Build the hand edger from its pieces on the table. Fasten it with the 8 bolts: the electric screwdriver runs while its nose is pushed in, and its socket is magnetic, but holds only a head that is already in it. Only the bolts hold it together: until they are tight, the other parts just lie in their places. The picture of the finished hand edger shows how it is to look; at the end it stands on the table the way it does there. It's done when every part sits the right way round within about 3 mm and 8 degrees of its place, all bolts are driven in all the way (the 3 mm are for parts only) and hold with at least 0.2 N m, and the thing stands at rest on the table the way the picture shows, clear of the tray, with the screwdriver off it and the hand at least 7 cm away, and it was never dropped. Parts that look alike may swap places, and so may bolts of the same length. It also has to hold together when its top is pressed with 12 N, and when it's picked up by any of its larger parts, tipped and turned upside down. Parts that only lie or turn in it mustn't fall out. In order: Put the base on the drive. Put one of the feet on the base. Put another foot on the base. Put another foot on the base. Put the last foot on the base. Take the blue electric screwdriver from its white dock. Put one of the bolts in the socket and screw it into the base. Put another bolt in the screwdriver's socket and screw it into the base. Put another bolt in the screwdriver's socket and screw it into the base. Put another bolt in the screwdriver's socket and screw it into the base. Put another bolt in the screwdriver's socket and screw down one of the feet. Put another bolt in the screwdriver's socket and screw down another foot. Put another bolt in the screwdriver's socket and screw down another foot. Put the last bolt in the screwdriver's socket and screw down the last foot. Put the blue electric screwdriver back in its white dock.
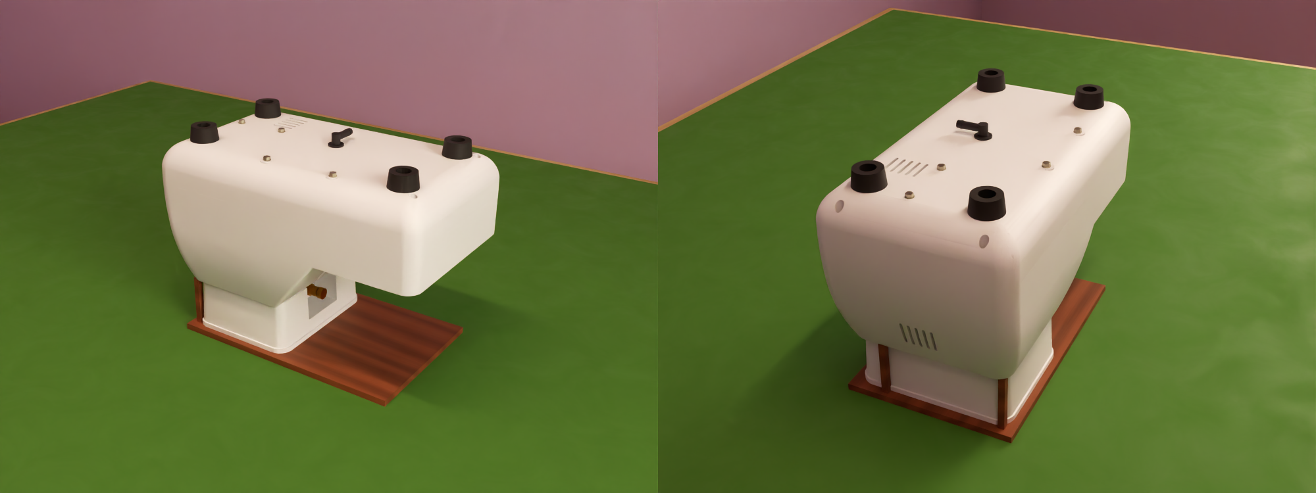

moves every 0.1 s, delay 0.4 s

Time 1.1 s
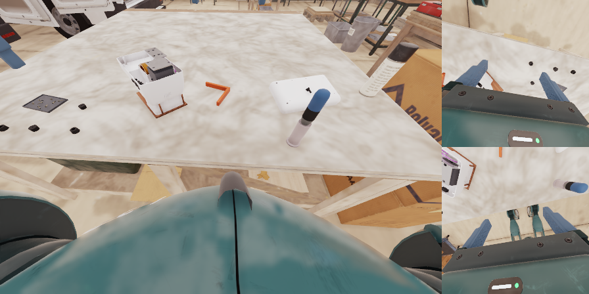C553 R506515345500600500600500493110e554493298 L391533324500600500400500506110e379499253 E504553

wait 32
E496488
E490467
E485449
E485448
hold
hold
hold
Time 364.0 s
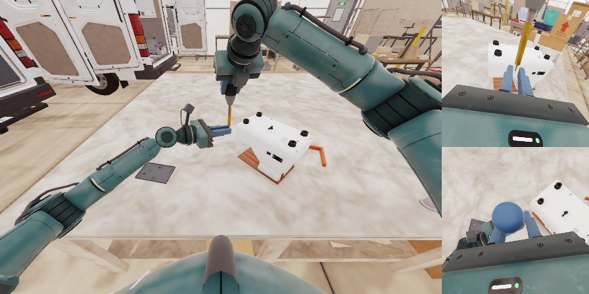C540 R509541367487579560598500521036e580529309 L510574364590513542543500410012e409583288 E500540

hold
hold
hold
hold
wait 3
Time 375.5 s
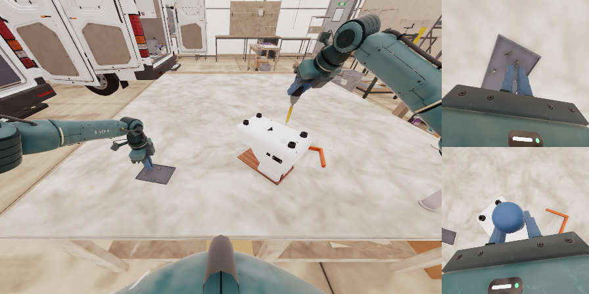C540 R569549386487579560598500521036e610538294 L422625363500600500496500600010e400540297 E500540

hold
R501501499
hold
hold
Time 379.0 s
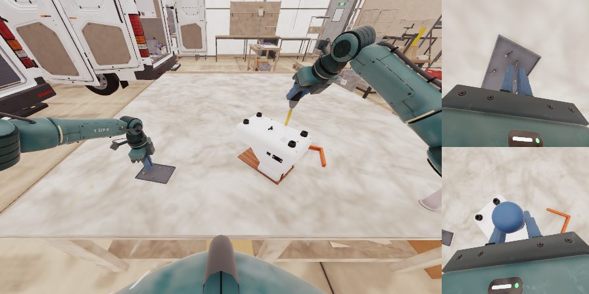C540 R569553386487578561598500521036e610544294 L422624363500600500496500600010e401539298 E500540

hold
hold
hold
R500507500
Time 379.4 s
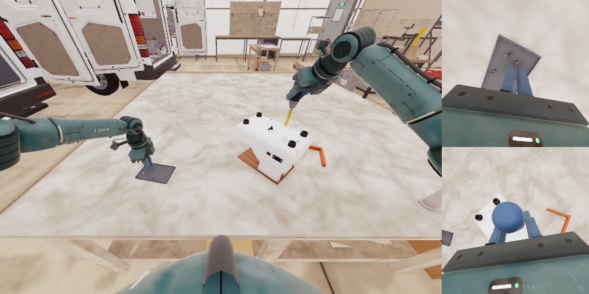C540 R569553386487578561598500521036e610544294 L422624363500600500496500600010e401539298 E500540

hold
hold
hold
hold
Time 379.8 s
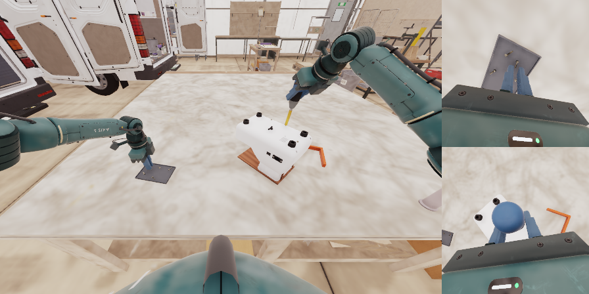C540 R569553386487578561598500521036e610544294 L422624363500600500496500600010e401539298 E500540

R500507501
hold
hold
hold
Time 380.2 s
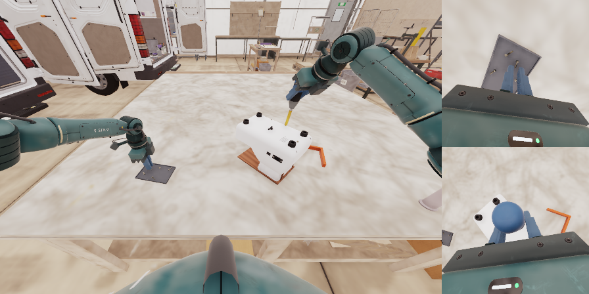C540 R569553386487578561598500521036e610544294 L422624363500600500496500600010e401539298 E500540

hold
R500507500
hold
hold
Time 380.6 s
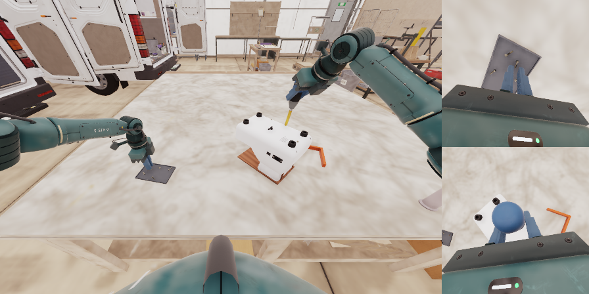C540 R569553386487578561598500521036e610544294 L422624363500600500496500600010e401539298 E500540

hold
hold
R500507501
hold
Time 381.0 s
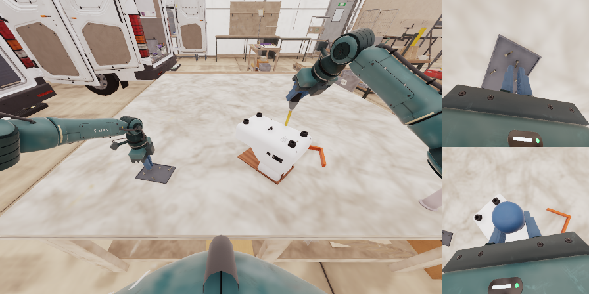C540 R569553386487578561598500521036e610544294 L422624363500600500496500600010e401539298 E500540

L501502501
L501505501
L501508501
R500507500 L502509501
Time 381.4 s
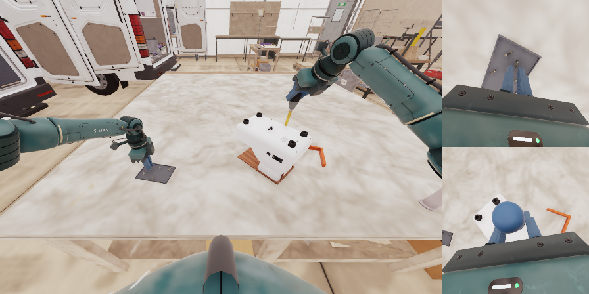C540 R569554386487578561598500521036e610544294 L422624363500600500496500600010e401539298 E500540

L502508501500501501500
L501507500
L500506499
L499504500
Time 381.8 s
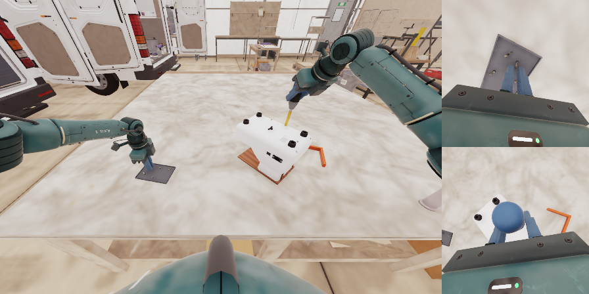C540 R569554386487578561598500521036e610545294 L423627363500600500496500600010e402540298 E500540

L499503500
R500507501
L500502500
L500502500500500500490
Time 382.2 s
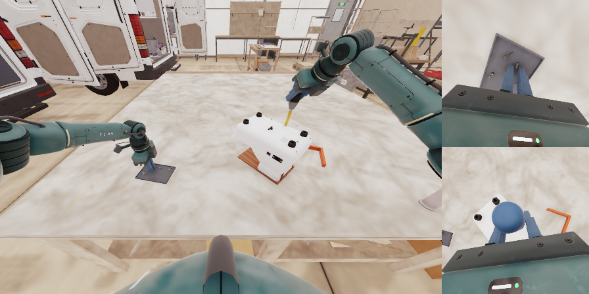C540 R569554386487578561598500522036e610545294 L423629363499600500497500600010e402542299 E500540

hold
hold
hold
hold
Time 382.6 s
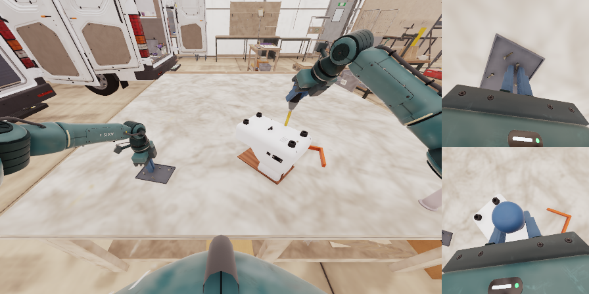C540 R569554386487578561598500521036e610545294 L423629363499600500497500600009e402542299 E500540

hold
R500507500
hold
hold
hold
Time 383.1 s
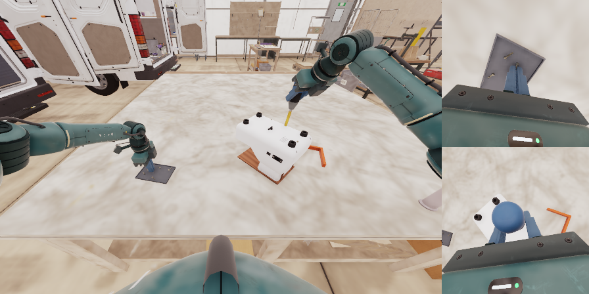C540 R569554386487578561598500521036e610545294 L423629363500600500497500600002e402542299 E500540

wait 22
L500501501
R500506501 L499499501
R499505501 L499496501500501499500
R499503501 L501490501501503498500
R499501500 L503486501503506496500
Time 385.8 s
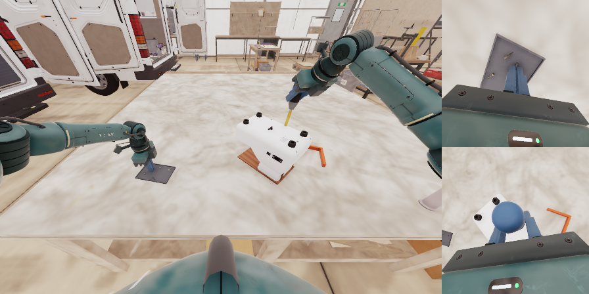C540 R569554386487578561598500521036e610545294 L423629363500600500497500600002e402542299 E500540

R499497500 L505484502505510494500
R499494500499499500500 L506484502506513493500
R498489499499498500500 L509485501507514492500
R497482498500497500500 L510486500508514491500
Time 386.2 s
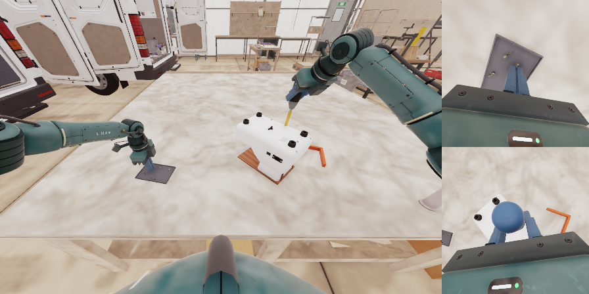C540 R569553386487578561598500521036e610544294 L423626363503600502502498600002e400540297 E500540

R495480497501497500500 L512487500509515492500
R493482498501496500500 L514489500509515492500
R491483497500494500500 L516490500509514492500
R490482497500493500500 L517490500510514492500
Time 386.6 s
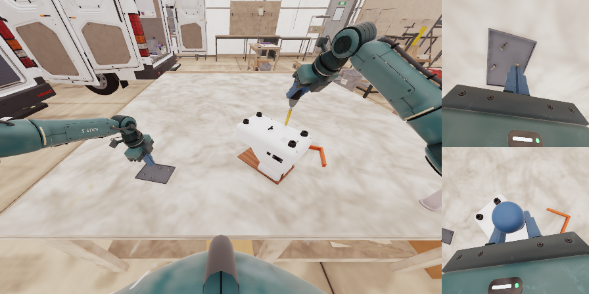C540 R568549386486579559597500523036e608542295 L427619364515598511520486597002e394538292 E500540

R487482496500493500500 L518491500511514493500
R485484495500492500500 L517492500511513493500
R483485494500492500500 L518493500511513493500
R482487494500492500500 L518493500512513493500
